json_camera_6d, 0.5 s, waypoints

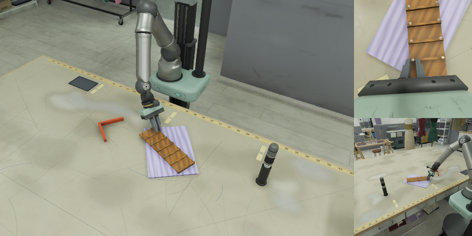R -96 53 1478, 29 91 29, -77 40 -50, 13. Base. Camera 1030, 5 -76 -65
{"arm": {"position": [-0.096, 0.053, 1.478], "rotation": [0.571, 0.078, -0.817, -0.769, 0.401, -0.499], "gripper": 0.013}, "base": [0.000, 0.000, 0.000]}

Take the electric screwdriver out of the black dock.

{"arm": {"position": [-0.005, -0.004, 1.347], "rotation": [0.378, 0.378, -0.845, -0.923, 0.218, -0.316], "gripper": 0.062}, "base": [0.000, 0.000, 0.000]}
